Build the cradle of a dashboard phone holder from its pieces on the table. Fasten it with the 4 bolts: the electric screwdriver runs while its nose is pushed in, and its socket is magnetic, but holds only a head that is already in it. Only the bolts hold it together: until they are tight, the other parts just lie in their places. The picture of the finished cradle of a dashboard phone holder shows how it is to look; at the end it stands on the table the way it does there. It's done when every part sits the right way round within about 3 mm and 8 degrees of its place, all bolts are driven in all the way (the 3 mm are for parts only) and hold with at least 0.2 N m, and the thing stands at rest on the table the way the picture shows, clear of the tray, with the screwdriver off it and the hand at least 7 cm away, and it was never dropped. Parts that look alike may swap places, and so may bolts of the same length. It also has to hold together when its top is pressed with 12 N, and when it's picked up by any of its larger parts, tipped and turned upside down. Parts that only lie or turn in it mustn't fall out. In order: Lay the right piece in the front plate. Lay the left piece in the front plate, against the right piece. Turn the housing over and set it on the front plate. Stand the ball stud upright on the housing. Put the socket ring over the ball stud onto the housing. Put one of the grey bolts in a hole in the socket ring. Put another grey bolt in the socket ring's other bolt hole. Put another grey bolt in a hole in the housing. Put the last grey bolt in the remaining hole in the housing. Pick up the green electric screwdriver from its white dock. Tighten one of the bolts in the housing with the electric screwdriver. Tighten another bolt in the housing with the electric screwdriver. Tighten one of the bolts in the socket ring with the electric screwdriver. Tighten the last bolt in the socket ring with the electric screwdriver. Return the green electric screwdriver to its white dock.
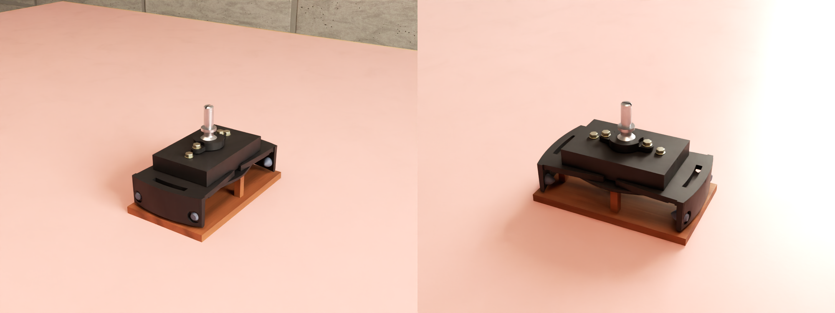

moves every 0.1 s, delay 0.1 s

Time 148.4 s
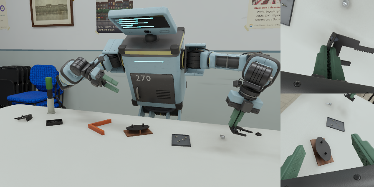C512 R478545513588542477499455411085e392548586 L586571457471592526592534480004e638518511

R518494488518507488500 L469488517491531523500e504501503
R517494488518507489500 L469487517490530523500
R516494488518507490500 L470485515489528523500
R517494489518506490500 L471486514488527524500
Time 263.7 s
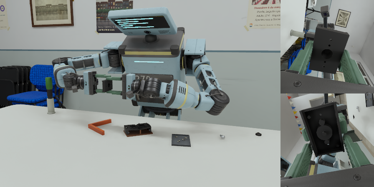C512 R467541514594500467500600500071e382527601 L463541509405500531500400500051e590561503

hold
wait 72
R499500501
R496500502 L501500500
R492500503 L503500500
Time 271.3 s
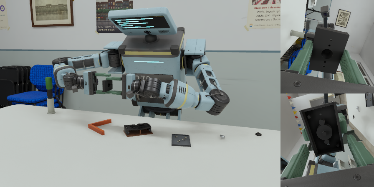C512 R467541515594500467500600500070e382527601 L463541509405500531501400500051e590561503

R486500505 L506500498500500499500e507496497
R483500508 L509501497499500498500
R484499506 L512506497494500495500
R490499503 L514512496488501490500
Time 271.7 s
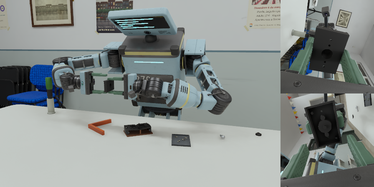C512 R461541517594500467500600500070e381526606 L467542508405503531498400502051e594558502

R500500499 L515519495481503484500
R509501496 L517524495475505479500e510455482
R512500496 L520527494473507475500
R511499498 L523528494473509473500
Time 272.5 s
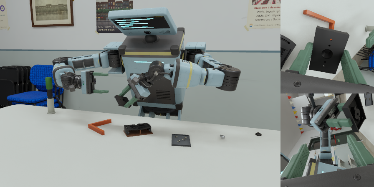C512 R464541516594500467500600500070e381527604 L484563504440577520454446570051e593525491

L524525495481519471500
L523524496484519471500
L519523497487516475500e468484499
L515523498491513480500
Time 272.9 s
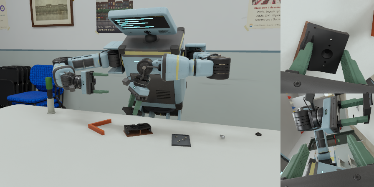C512 R464541516594500467500600500070e381527604 L495574501482598506462488592051e580517490

L510521499495508487500
L505517500498504494500
L502513500
L500508499
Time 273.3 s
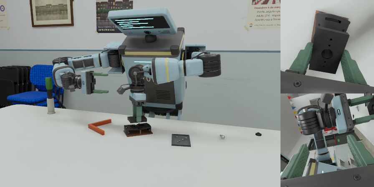C512 R464541516594500467500600500070e381527604 L499583501499600500472500596051e575518490

hold
hold
hold
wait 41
L501503501
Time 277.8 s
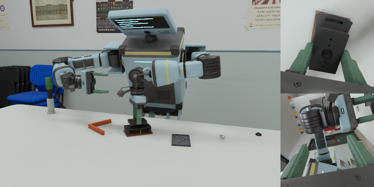C512 R464541516594500467500600500070e381527604 L499584500499600500471500596051e575519490

L501506501500500499500
L501507501
L501505501
L501503501
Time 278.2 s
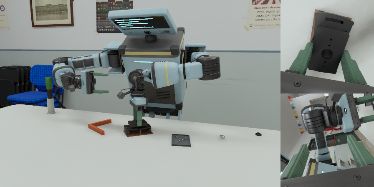C512 R464541516594500467500600500070e381527604 L499586501500600500471500596051e575520490

hold
hold
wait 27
L500501500
L499502500
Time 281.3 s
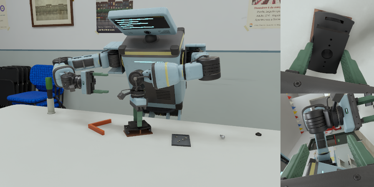C512 R464541516594500467500600500070e381527604 L499587501499600500471500596051e575520490

L499502499
L500502499
L500502500
L500502500
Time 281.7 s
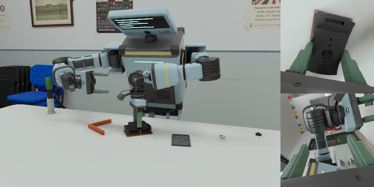C512 R464541516594500467500600500070e381527604 L499588501500600500471500596051e575521490

hold
hold
L500500500
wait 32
L501501500
hold
L501502501
L501503501
L500500500
hold
L500500500
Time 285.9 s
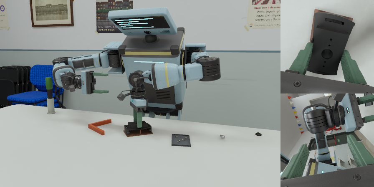C512 R464541516594500467500600500070e381527604 L499588501500600500471500596051e575521490

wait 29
L501500500
hold
L501502501
hold
L500500500
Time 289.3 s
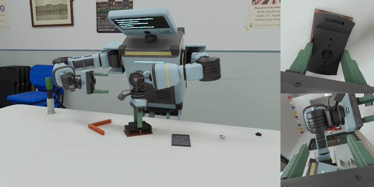C512 R464541516594500467500600500070e381527604 L499588501500600500471500596051e575521490

hold
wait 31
L501500500
hold
L501501500
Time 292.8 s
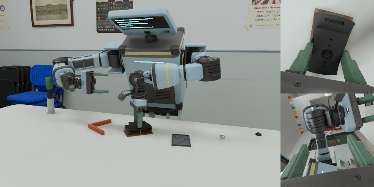C512 R464541516594500467500600500070e381527604 L500588501499600500471500596051e576521490

L501502500
L502503500
L501500500
hold
hold
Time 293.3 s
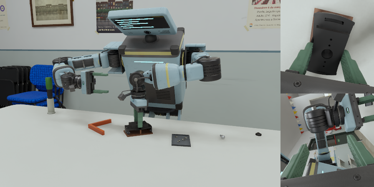C512 R464541516594500467500600500070e381527604 L500588501499600500471500596051e576521490

hold
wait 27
L501499500501499500500
L501499500502499500500
L501500500502500500500
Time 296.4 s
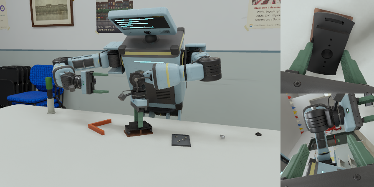C512 R464541516594500467500600500070e381527604 L500587501499600502471498596051e576521490

L501501500
L501502500501500500500
L500503500
L500500500500500500500
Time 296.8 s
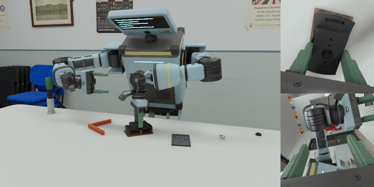C512 R464541516594500467500600500070e381527604 L500588501500600503471497596051e576522490

hold
hold
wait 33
L501500501
L501499501499501499500
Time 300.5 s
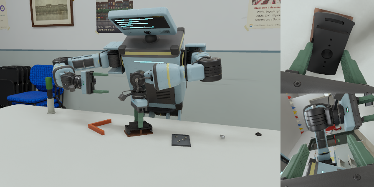C512 R464541516594500467500600500070e381527604 L500588501499600503471497596051e577521490

L501500501499501498500
L500501500
L500503500
L500504500
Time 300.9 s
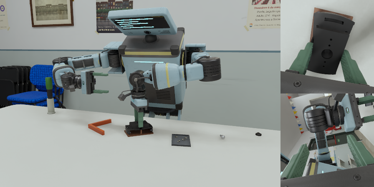C512 R464541516594500467500600500070e381527604 L501588501501600502472499596051e575521490

L500500500
hold
hold
hold
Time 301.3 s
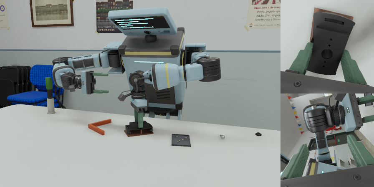C512 R464541516594500467500600500070e381527604 L501588501501600502472499596051e576521490

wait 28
L501500501499500500500
L501501501
L501503500
L501503499
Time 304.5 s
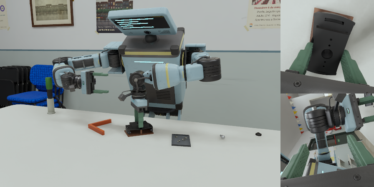C512 R464541516594500467500600500070e381527604 L501588501501600501472500596051e576521490

L500500500
L500500500500500499500
hold
hold
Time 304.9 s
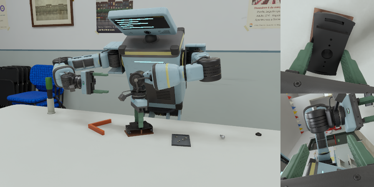C512 R464541516594500467500600500070e381527604 L501588501501600501472500596051e576521490

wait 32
L501500500
hold
L502500501
L502500501
L502501500
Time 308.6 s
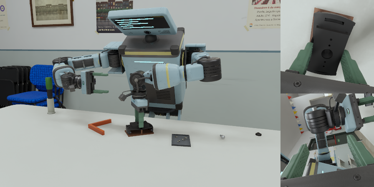C512 R464541516594500467500600500070e381527604 L501588501501600501472500596051e576521490

L501502500
L500500500
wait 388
L500500499
L500500499500499500500
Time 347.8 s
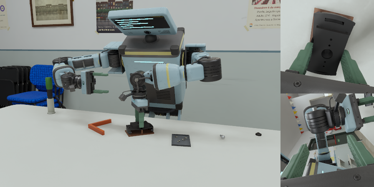C512 R464541516594500467500600500070e381527604 L501588501501600501472500596051e576521490

hold
hold
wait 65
L499500500
L498500501
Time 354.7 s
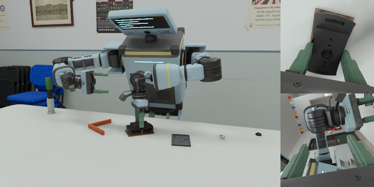C512 R464541516594500467500600500070e381527604 L501588501501600501471500596051e576521490

hold
hold
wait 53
L500500500500500500517
hold
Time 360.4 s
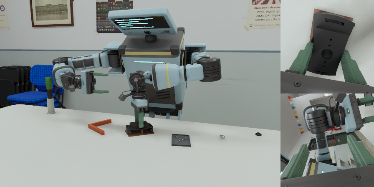C512 R464541516594500467500600500070e381527604 L501588501501600501471500596053e576522490

hold
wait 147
L500499500
L500496500
L500491500
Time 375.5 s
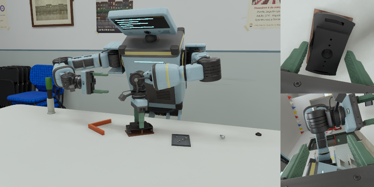C512 R464541516594500467500600500070e381527604 L501588501501600501471500596068e576521490

L501485501
L506482499500498500500
L514483496500494500500
L524487493500490500468
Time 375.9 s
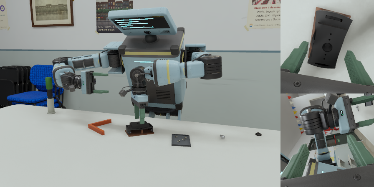C512 R464541516594500467500600500070e381527604 L503581501501600500469500595068e579518490

L536492490500486500500
L545495489500483500500e546494504
L550497489500482500500
L551499489500481500500
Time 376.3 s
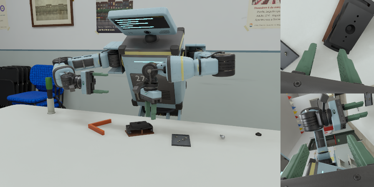C512 R464541516594500467500600500070e381527604 L522577496500600500445500584036e599515491

L552500489500481499500
L551499489500481499500
L551499489500482500500e548497522
L550499488500482500500
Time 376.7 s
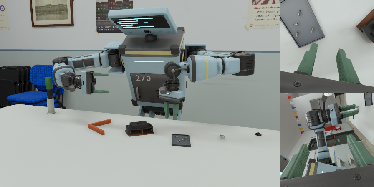C512 R464541516594500467500600500070e381527604 L543577492500600500425500567036e622515499

L549499488500481500500
L548498488500481500500
L548497490500481499500
L548497490500481499500
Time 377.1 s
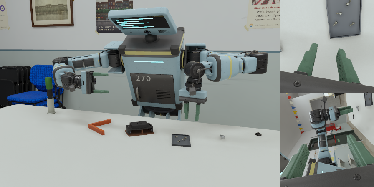C512 R464541516594500467500600500070e381527604 L564576486500600500409500542036e639516512

L549497488500481500500
L547500488500482500500
L540506489500485500500
L529511491500489500500
